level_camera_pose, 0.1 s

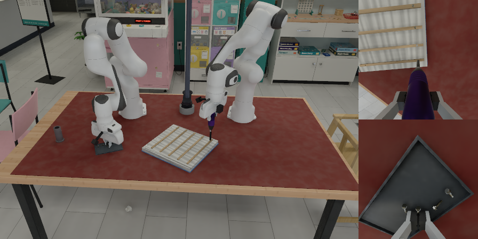R -396 958 1338, -1 100 1, -87 -1 50, 2. L 175 786 1344, -3 100 3, 64 -1 77, 35. Camera 973, 0 51 86, 100 0 0
R401739584499600501413499550002 L544696586497600503564499577035

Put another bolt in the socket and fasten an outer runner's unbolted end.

R401739584499600500413499550005 L544696586497600503564499577026
